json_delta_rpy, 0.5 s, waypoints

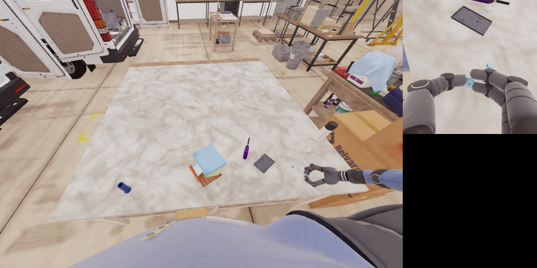R 438 -748 54, 38 50 -78, 87 -47 13, 7, tips 0 -17 158, 15 9 158, -15 15 160. Base. Head -4 51. Camera 129 -17 959, 62 -4 -78, -7 -100 -1

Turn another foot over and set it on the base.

{"arm": {"position": {"x": 14.6, "y": -15.3, "z": -8.3}, "rotation": {"roll": 23.7, "pitch": -17.8, "yaw": -7.3}, "grip": 0.00, "thumb": {"thumb_x": 0.0, "thumb_y": 4.2, "thumb_z": -2.6}, "index": {"index_x": 0.0, "index_y": 0.3, "index_z": 0.1}, "middle": {"middle_x": 0.0, "middle_y": -7.5, "middle_z": -3.3}}}
